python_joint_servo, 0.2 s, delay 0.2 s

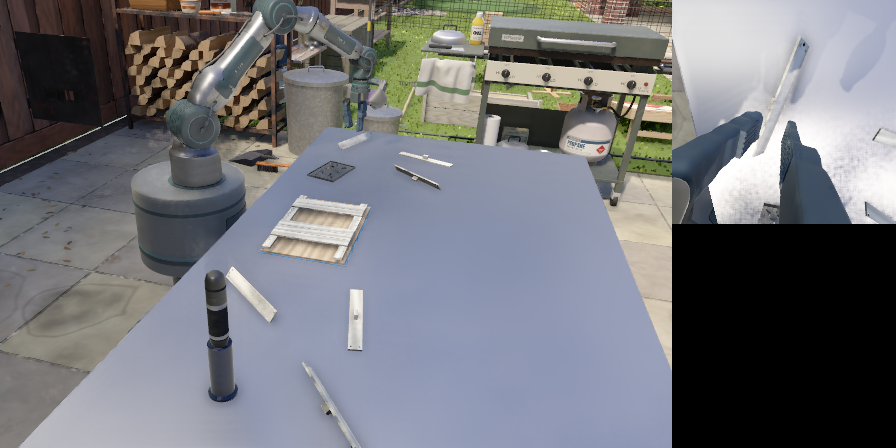R joints -51 38 82 0 61 157, 425 486 67, -1 -1 -100, 96 -29 0, 28. Torso joints 6. Base. Camera 828 -1430 668, -21 87 -45, 97 26 4
arm.servo_j([-0.887, 0.659, 1.430, -0.004, 1.060, 2.748])
arm.gripper.move(0.028)
torso.move(0.006)
base.move(0.000, 0.000, 0.000)

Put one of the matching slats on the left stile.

arm.servo_j([-0.897, 0.716, 1.374, 0.005, 1.046, 2.850])
